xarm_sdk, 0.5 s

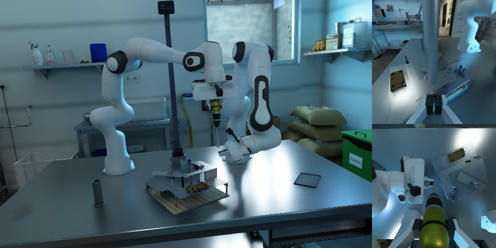R 421 165 392, 5 1 -100, 0 -100 -1, 35. L 422 182 168, -9 -97 -23, -100 9 0, 3. Camera 1630 -83 572, -98 9 -20, 10 99 -6
right.set_servo_cartesian([420.9, 165.4, 392.5, -179.5, -3.1, -0.1])
right.set_gripper_position(367)
left.set_servo_cartesian([422.4, 181.8, 168.2, -179.6, -76.7, -95.6])
left.set_gripper_position(27)

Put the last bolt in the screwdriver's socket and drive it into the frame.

right.set_servo_cartesian([419.0, 167.1, 377.6, -179.5, -3.1, -0.1])
right.set_gripper_position(260)
left.set_gripper_position(57)
